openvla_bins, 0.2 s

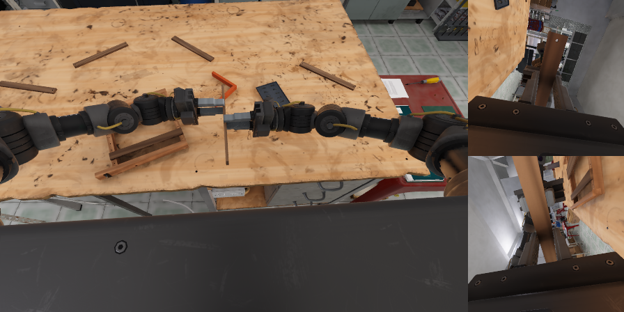R -17 -96 570, -100 6 -3, 0 43 90, 26. L -40 -146 594, 100 -5 3, 0 -43 -90, 26. Base. Camera 643, 0 -44 -90

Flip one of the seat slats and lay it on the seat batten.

128 128 128 128 128 128 35 128 128 128 128 128 128 34 128 128 128
